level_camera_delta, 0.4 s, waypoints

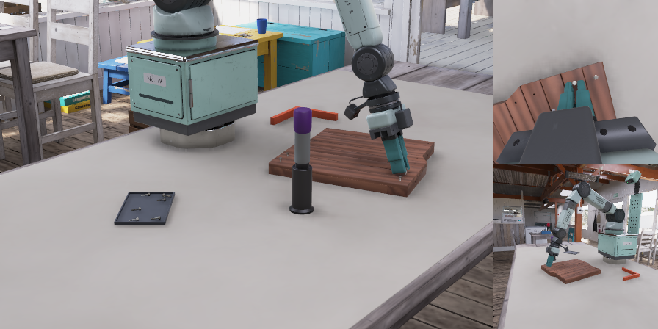R 311 540 1450, 26 94 -21, -56 -4 -83, 8. Camera 583, -1 34 94, 100 1 0

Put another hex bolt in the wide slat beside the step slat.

R500499500500500500513
